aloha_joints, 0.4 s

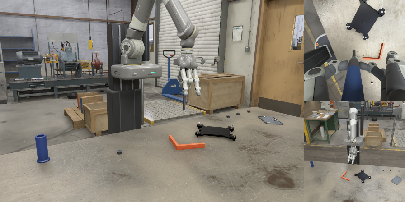R joints -27 18 -15 124 -5 46 13, 473 100 237, -1 -1 -100, 95 -30 -1, 23, tips 0 -26 158, 30 103 173, 0 20 160, -30 95 176. Torso joints 815. Base. Camera 1361 -598 426, -85 48 -22, 49 87 0
[-0.469, 0.316, -0.256, 2.167, -0.086, 0.799, 0.224, 0.15, 0.000, -0.026, 0.158, 0.030, 0.103, 0.173, 0.000, 0.020, 0.160, -0.030, 0.095, 0.176, 0.815, 0.000, 0.000, 0.000]

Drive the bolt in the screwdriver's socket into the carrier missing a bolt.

[-0.494, 0.439, -0.120, 2.120, -0.086, 0.687, 0.034, 0.05, 0.000, -0.011, 0.150, 0.030, 0.108, 0.170, 0.000, -0.004, 0.146, -0.030, 0.095, 0.176, 0.815, 0.000, 0.000, 0.000]
